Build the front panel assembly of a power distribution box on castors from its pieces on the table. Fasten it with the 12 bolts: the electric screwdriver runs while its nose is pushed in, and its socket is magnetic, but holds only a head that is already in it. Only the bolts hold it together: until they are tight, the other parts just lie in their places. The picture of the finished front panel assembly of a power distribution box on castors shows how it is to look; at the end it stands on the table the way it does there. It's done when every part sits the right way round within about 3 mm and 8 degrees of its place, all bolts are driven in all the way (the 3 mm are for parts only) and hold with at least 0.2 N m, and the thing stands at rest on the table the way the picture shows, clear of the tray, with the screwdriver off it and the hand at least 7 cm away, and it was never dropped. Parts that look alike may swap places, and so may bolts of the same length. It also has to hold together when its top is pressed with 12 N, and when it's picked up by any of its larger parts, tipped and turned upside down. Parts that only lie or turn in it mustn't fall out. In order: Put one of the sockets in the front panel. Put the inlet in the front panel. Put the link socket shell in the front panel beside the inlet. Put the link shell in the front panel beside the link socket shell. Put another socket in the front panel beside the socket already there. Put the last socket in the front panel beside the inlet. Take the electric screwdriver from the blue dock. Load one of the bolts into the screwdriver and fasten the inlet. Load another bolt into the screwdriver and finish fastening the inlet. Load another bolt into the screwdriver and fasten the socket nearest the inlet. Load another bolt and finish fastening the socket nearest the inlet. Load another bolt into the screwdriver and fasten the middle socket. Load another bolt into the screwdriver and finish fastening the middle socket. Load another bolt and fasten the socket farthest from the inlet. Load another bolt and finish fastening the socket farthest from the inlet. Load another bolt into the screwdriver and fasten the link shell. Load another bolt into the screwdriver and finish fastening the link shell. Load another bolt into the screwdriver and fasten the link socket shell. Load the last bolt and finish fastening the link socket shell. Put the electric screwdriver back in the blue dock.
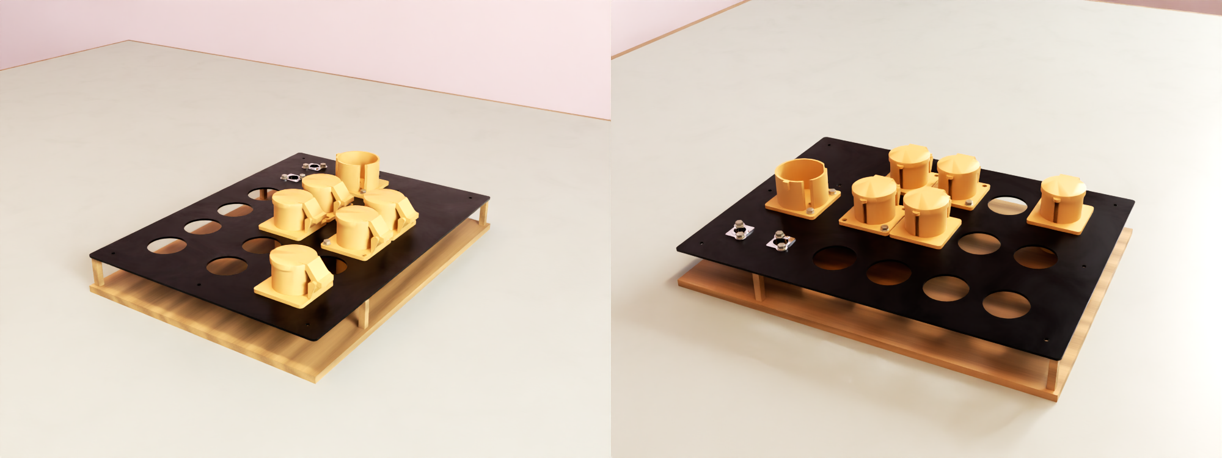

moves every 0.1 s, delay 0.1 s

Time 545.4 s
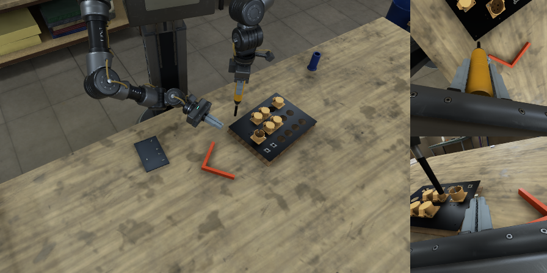C553 R523735439584518449448500415001e415692451 L534694447500600501489501401030e572602490

L475489482
L484492488
L492496495
L497498498
hold
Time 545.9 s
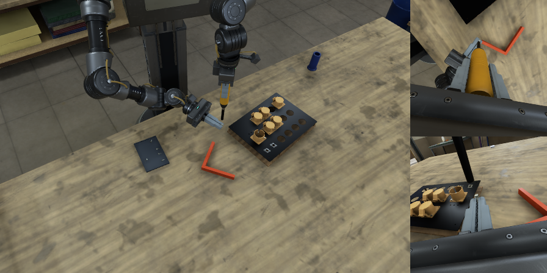C553 R523735439584518449448500415001e415692451 L522689439500600500488500401030e560601485

hold
hold
hold
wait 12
L500500500
L501504500
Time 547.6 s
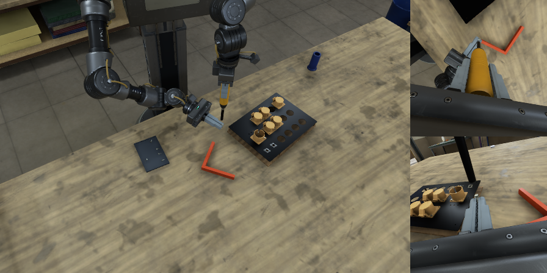C553 R524735439584518449448500415001e415692451 L522689439500600500488500401030e560601485

L501508500
L502512500
L503512500
L502509500
R500499500 L501505501
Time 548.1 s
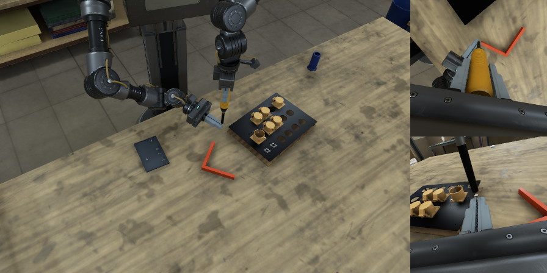C553 R524735439584518449448500415001e415692451 L523695439500600500489500401030e560604484

L500502501
L500501500
L499501500
L499502500
L500503501
